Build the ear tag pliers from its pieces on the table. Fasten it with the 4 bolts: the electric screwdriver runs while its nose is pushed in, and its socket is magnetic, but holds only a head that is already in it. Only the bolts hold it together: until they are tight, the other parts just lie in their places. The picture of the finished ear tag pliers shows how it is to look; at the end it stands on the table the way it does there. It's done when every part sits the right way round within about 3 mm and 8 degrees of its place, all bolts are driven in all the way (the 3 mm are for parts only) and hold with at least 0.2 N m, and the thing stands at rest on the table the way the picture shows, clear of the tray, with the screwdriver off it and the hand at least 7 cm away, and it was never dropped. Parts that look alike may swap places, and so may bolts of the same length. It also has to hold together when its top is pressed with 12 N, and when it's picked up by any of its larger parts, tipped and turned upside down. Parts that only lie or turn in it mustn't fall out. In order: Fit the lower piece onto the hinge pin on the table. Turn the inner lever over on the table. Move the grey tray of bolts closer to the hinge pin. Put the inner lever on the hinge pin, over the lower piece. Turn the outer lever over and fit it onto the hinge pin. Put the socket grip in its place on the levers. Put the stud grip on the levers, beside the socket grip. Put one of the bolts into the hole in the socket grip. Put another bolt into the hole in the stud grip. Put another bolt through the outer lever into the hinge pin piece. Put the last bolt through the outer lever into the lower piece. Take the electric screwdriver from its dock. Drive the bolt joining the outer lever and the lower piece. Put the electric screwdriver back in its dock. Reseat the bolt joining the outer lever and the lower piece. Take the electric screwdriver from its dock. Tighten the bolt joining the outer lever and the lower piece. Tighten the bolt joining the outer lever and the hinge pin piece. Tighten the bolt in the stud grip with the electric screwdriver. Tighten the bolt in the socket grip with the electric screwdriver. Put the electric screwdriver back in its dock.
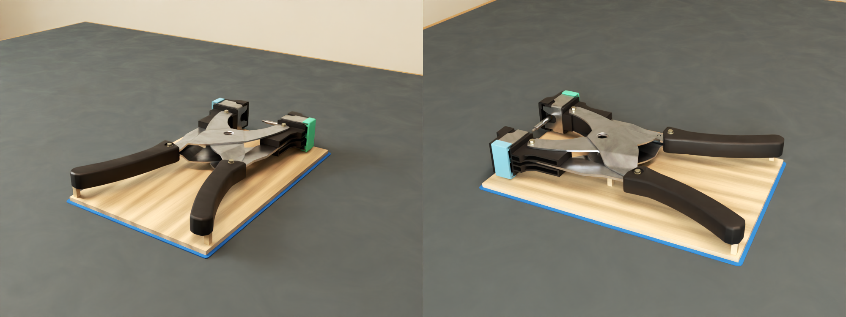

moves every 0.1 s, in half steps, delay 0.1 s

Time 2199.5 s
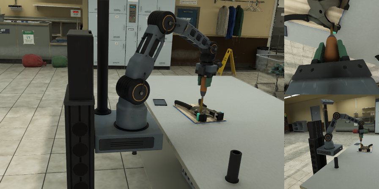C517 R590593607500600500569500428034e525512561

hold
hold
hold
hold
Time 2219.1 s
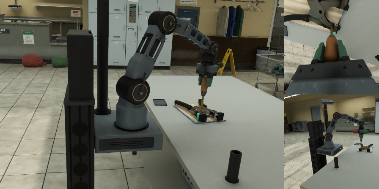C517 R590593607499600501569501428034e526512561

hold
hold
hold
hold
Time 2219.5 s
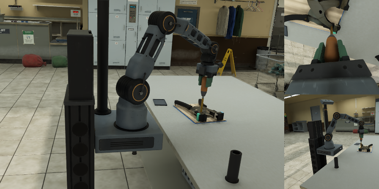C517 R590593607499600501569501428034e526512561

hold
hold
hold
hold
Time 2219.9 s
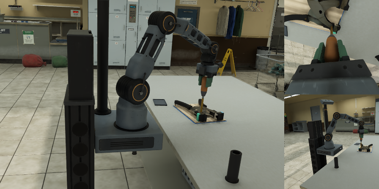C517 R590593607499600501569501428034e526512561

hold
hold
hold
hold
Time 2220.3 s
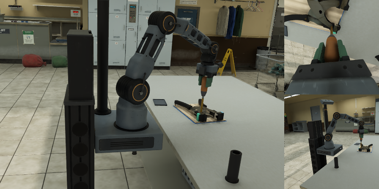C517 R590593607499600501569501428034e526512561

hold
hold
hold
hold
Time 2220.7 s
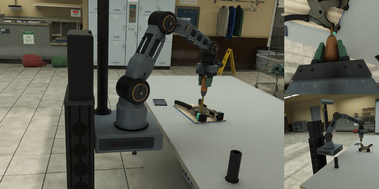C517 R590593607499600501569501428034e526512561

hold
hold
hold
hold
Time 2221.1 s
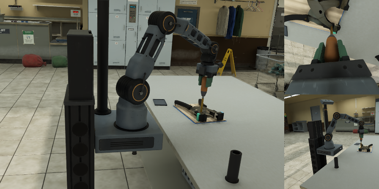C517 R590593607499600501569501428034e526512561

hold
hold
hold
hold
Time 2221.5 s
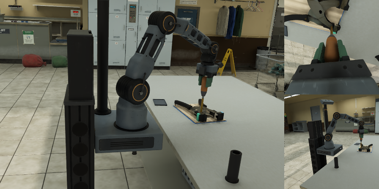C517 R590593607499600501569501428034e526512561

hold
hold
hold
hold
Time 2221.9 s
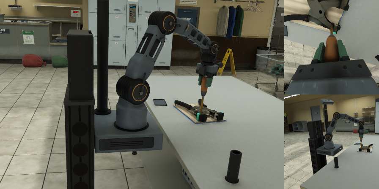C517 R590593607499600501569501428034e526512561

hold
hold
hold
hold
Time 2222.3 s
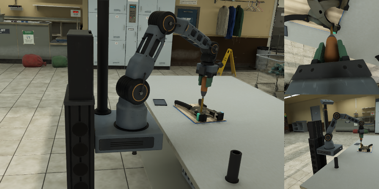C517 R590593607499600501569501428034e526512561

hold
hold
hold
hold
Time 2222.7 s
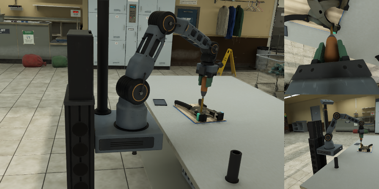C517 R590593607499600501569501428034e526512561

hold
hold
hold
hold
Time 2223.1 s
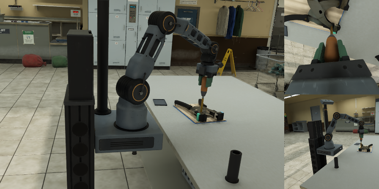C517 R590593607499600501569501428034e526512561

hold
hold
hold
hold
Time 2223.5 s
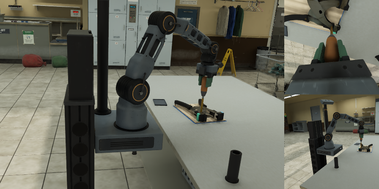C517 R590593607499600501569501428034e526512561

hold
hold
hold
hold
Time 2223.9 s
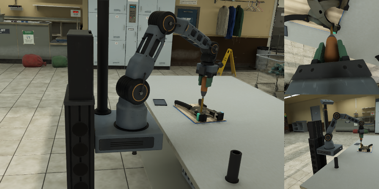C517 R590593607499600501569501428034e526512561

hold
hold
hold
hold
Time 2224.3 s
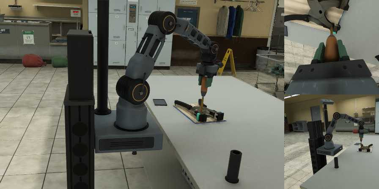C517 R590593607499600501569501428034e526512561

hold
hold
hold
hold
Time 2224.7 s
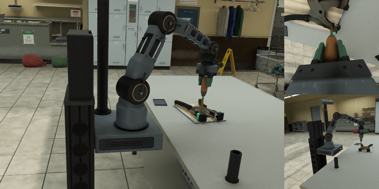C517 R590593607499600501569501428034e526512561

hold
hold
hold
hold
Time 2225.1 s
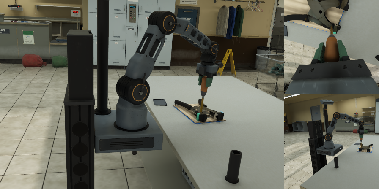C517 R590593607499600501569501428034e526512561

hold
hold
hold
hold
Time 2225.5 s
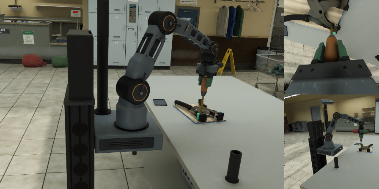C517 R590593607499600501569501428034e526512561

hold
hold
hold
hold
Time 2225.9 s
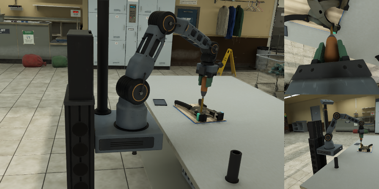C517 R590593607499600501569501428034e526512561

hold
hold
hold
hold
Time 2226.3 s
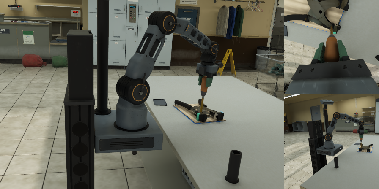C517 R590593607499600501569501428034e526512561

hold
hold
hold
hold
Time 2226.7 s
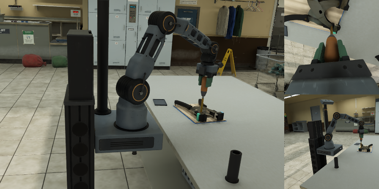C517 R590593607499600501569501428034e526512561

hold
hold
hold
hold
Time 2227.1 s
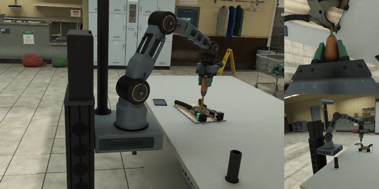C517 R590593607499600501569501428034e526512561

hold
hold
hold
hold
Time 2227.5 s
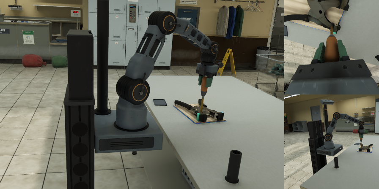C517 R590593607499600501569501428034e526512561

hold
hold
hold
hold
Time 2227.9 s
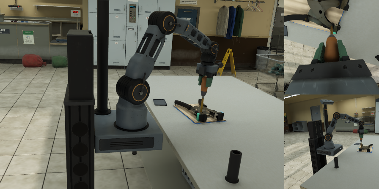C517 R590593607499600501569501428034e526512561

hold
hold
hold
hold
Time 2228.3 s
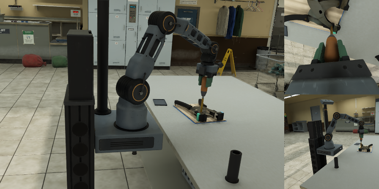C517 R590593607499600501569501428034e526512561

hold
hold
hold
hold
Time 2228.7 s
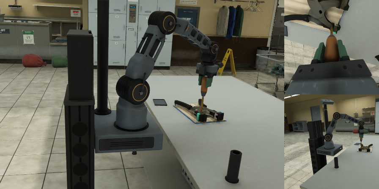C517 R590593607499600501569501428034e526512561

hold
hold
hold
hold
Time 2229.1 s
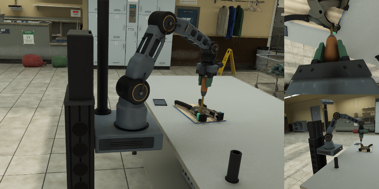C517 R590593607499600501569501428034e526512561

hold
hold
hold
hold
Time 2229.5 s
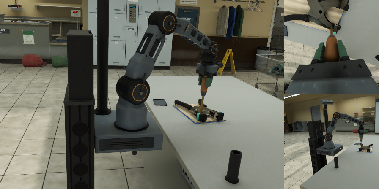C517 R590593607499600501569501428034e526512561

hold
hold
hold
hold
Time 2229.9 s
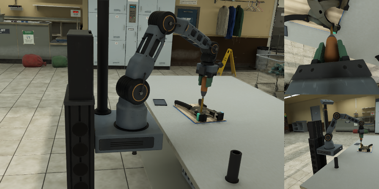C517 R590593607499600501569501428034e526512561

hold
hold
hold
hold
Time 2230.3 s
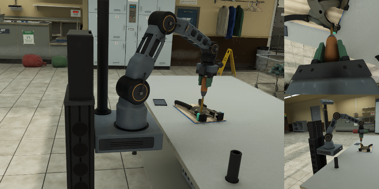C517 R590593607499600501569501428034e526512561

hold
hold
hold
hold
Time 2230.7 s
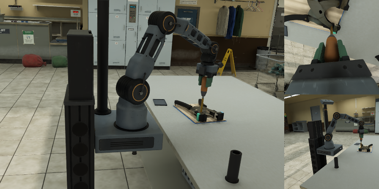C517 R590593607499600501569501428034e526512561

hold
hold
hold
hold
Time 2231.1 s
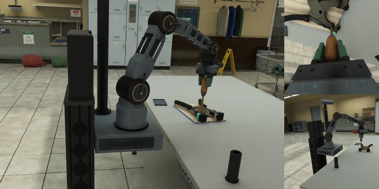C517 R590593607499600501569501428034e526512561

hold
hold
hold
hold
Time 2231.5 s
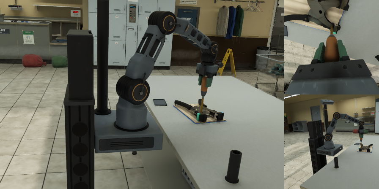C517 R590593607499600501569501428034e526512561

hold
hold
hold
hold
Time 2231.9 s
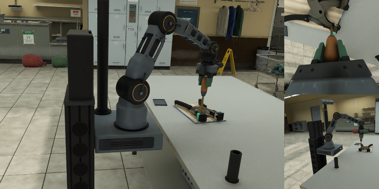C517 R590593607499600501569501428034e526512561

hold
hold
hold
hold
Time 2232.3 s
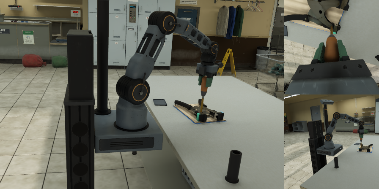C517 R590593607499600501569501428034e526512561

hold
hold
hold
hold
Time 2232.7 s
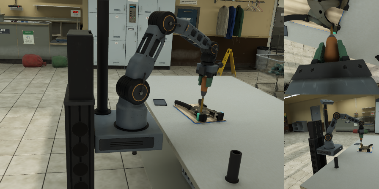C517 R590593607499600501569501428034e526512561

hold
hold
hold
hold
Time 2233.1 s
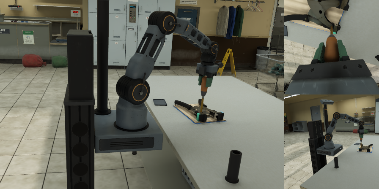C517 R590593607499600501569501428034e526512561

hold
hold
hold
hold
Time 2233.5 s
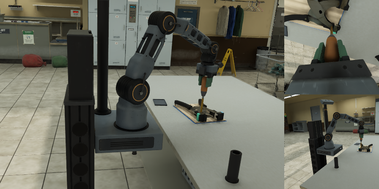C517 R590593607499600501569501428034e526512561

hold
hold
hold
hold
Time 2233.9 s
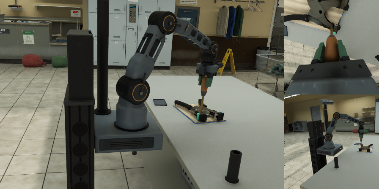C517 R590593607499600501569501428034e526512561

hold
hold
hold
hold
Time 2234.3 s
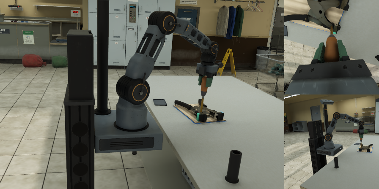C517 R590593607499600501569501428034e526512561

hold
hold
hold
hold
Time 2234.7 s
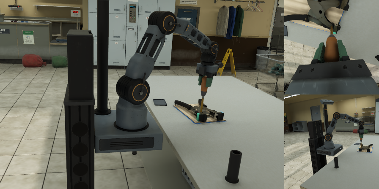C517 R590593607499600501569501428034e526512561

hold
hold
hold
R500502500
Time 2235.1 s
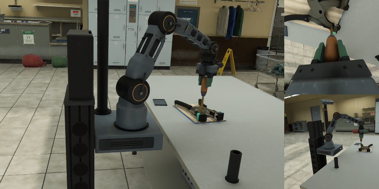C517 R590593607499600501569501428034e526512561

hold
hold
hold
hold
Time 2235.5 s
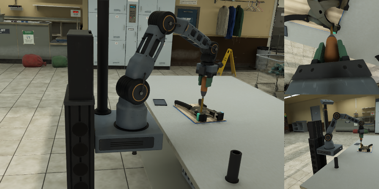C517 R590593607499600501569501428034e526512561

hold
hold
hold
hold
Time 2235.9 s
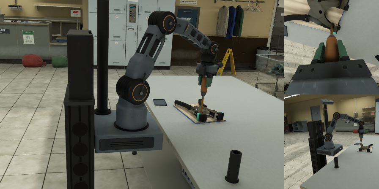C517 R590593607499600501569501428034e526512561

hold
hold
hold
hold
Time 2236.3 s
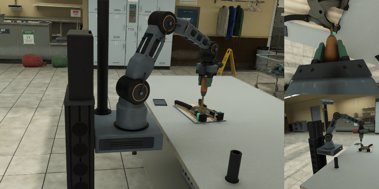C517 R590593607499600501569501428034e526512561

hold
hold
hold
hold
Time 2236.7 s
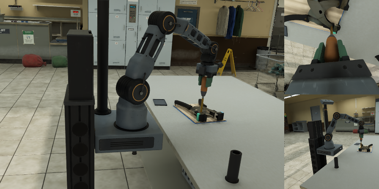C517 R590593607499600501569501428034e526512561

hold
hold
hold
hold
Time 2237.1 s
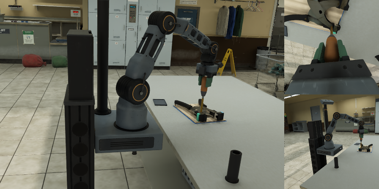C517 R590593607499600501569501428034e526512561

hold
hold
hold
hold
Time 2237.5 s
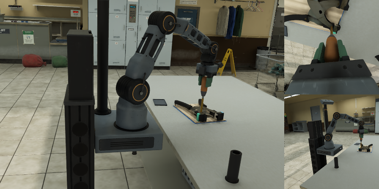C517 R590593607499600501569501428034e526512561

hold
hold
hold
hold
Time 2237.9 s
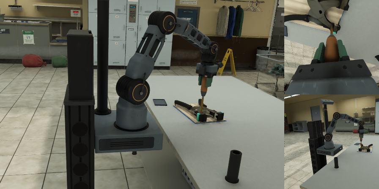C517 R590593607499600501569501428034e526512561

hold
hold
hold
hold
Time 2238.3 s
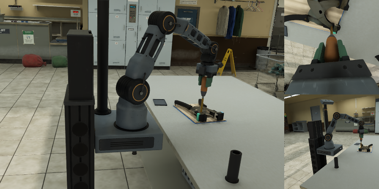C517 R590593607499600501569501428034e526512561

hold
hold
hold
hold
